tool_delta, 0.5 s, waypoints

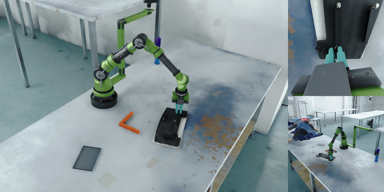R 234 973 1274, 0 100 1, -100 0 9, 12. Camera 1005, 2 56 83, 100 -3 0

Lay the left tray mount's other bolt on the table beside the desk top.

R500500504500500500488
